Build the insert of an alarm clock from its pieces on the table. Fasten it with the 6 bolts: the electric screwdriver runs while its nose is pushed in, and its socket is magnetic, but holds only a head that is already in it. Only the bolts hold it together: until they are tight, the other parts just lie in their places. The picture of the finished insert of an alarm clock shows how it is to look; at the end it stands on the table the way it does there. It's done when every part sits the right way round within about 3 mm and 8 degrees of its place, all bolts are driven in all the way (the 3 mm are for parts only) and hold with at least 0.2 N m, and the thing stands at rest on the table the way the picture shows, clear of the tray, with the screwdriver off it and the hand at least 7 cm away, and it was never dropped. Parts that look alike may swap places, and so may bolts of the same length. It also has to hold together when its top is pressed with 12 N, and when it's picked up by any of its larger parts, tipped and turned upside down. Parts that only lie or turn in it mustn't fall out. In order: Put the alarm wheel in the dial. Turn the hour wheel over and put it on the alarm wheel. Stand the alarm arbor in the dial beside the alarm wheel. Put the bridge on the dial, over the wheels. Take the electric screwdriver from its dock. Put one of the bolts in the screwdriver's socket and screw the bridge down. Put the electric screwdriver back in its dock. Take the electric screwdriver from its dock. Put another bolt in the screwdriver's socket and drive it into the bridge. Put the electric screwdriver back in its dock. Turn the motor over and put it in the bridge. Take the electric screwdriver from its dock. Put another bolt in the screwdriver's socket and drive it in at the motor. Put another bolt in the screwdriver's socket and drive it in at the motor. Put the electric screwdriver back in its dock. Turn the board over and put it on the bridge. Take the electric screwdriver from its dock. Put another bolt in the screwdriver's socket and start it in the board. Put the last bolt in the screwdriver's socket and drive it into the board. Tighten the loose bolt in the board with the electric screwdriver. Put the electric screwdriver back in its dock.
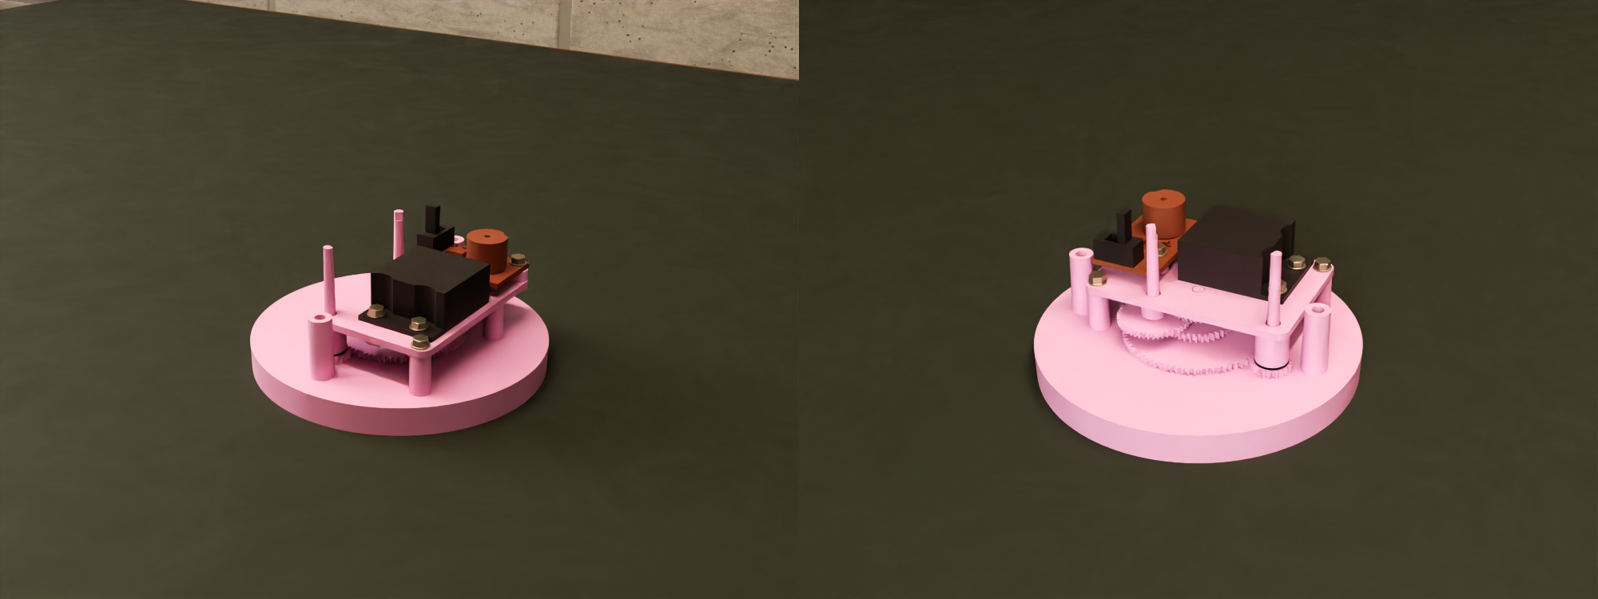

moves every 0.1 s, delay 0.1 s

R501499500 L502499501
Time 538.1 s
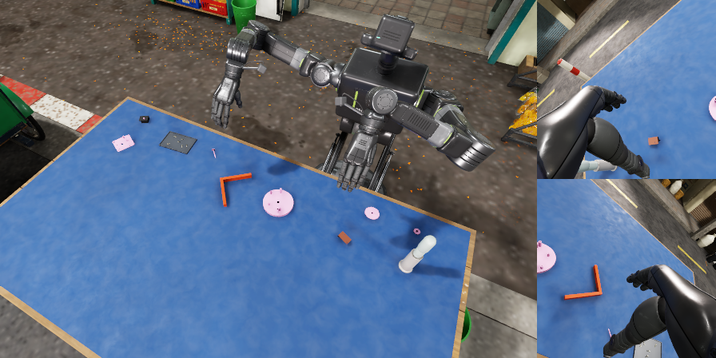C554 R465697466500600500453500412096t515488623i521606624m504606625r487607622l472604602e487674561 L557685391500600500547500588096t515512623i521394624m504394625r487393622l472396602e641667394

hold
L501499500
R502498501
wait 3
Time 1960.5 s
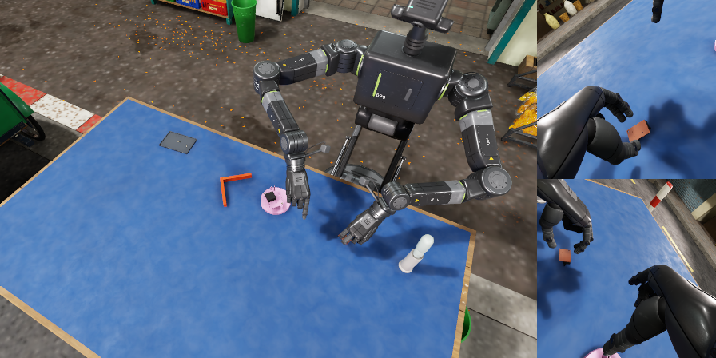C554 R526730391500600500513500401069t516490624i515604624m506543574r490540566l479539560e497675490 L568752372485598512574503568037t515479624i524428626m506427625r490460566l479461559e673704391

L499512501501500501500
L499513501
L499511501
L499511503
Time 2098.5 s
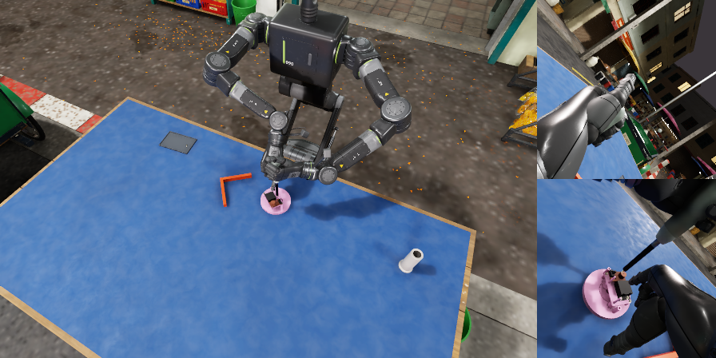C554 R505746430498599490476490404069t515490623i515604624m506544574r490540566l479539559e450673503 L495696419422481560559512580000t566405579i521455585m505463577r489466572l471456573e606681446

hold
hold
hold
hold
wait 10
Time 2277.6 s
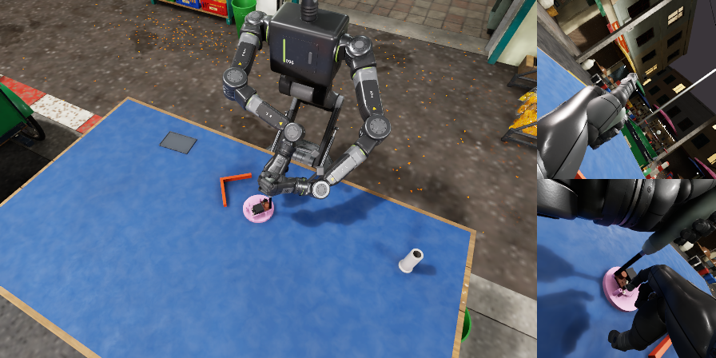C554 R505749422487599492446486417047t515504623i515589624m506543574r490540566l479539559e466688499 L490708411424479561559516579000t569406579i521458583m506467573r489470568l472458572e595705451

hold
hold
hold
hold
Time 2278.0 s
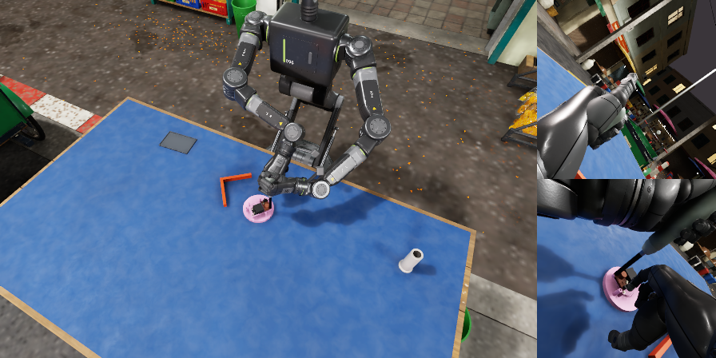C554 R505749422487599492446486417047t515504623i515589624m506543574r490540566l479539559e466688499 L490708411424479561559516579000t569406579i521458583m506467573r489470568l472458572e595705451

hold
hold
hold
hold
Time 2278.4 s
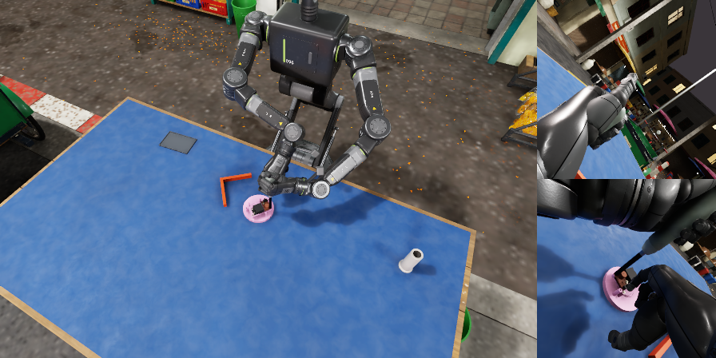C554 R505749422487599492446486417047t515504623i515589624m506543574r490540566l479539559e466688499 L490708411424479561559516579000t569406579i521458583m506467573r489470568l472458572e595705451

hold
hold
hold
hold
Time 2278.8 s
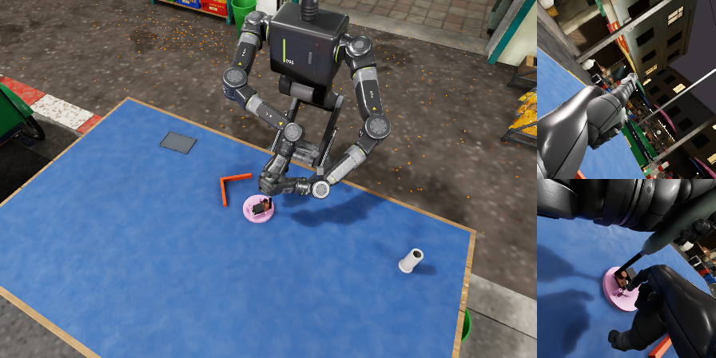C554 R505749422487599492446486417047t515504623i515589624m506543574r490540566l479539559e466688499 L490708411424479561559516579000t569406579i521458583m506467573r489470568l472458572e595705451

hold
hold
hold
hold
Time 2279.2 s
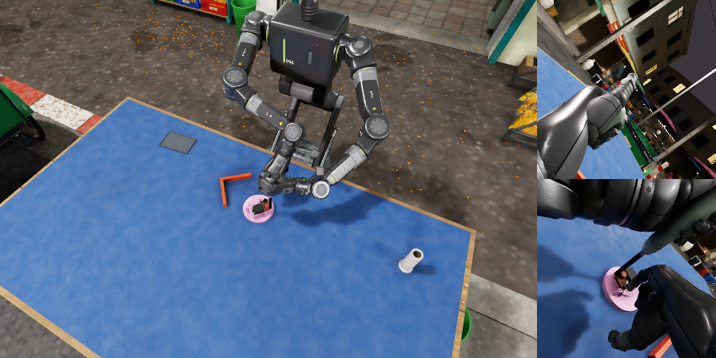C554 R505749422487599492446486417047t515504623i515589624m506543574r490540566l479539559e466688499 L490708411424479561559516579000t569406579i521458583m506467573r489470568l472458572e595705451

hold
hold
hold
hold
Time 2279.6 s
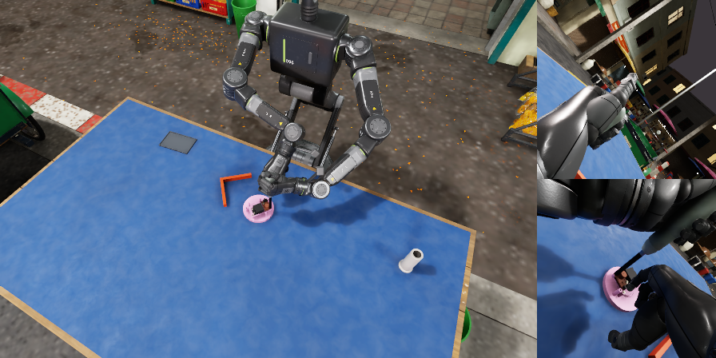C554 R505749422487599492446486417047t515504623i515589624m506543574r490540566l479539559e466688499 L490708411424479561559516579000t569406579i521458583m506467573r489470568l472458572e595705451

hold
hold
hold
hold
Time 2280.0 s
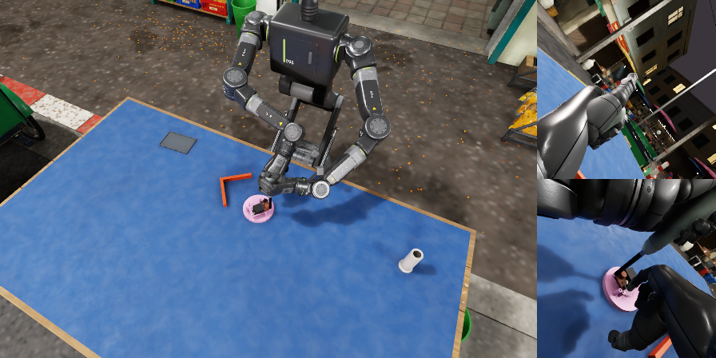C554 R505749422487599492446486417047t515504623i515589624m506543574r490540566l479539559e466688499 L490708411424479561559516579000t569406579i521458583m506467573r489470568l472458572e595705451

hold
hold
hold
hold
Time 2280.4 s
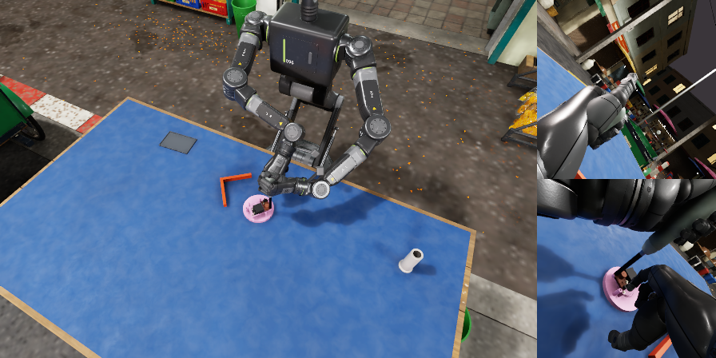C554 R505749422487599492446486417047t515504623i515589624m506543574r490540566l479539559e466688499 L490708411424479561559516579000t569406579i521458583m506467573r489470568l472458572e595705451

hold
hold
hold
hold
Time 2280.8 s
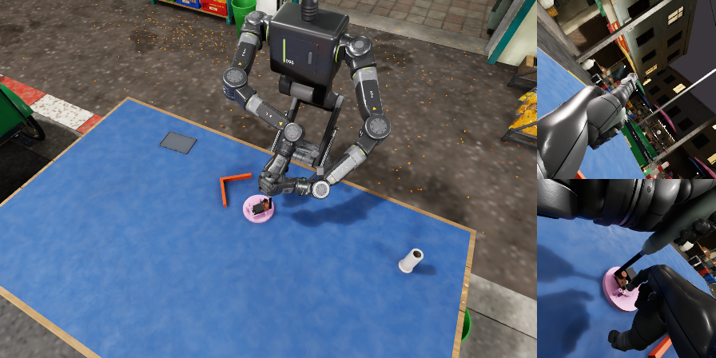C554 R505749422487599492446486417047t515504623i515589624m506543574r490540566l479539559e466688499 L490708411424479561559516579000t569406579i521458583m506467573r489470568l472458572e595705451

hold
hold
hold
hold
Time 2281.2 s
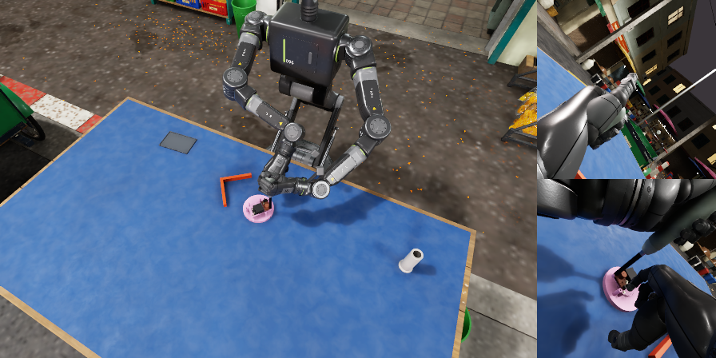C554 R505749422487599492446486417047t515504623i515589624m506543574r490540566l479539559e466688499 L490708411424479561559516579000t569406579i521458583m506467573r489470568l472458572e595705451

hold
hold
hold
hold
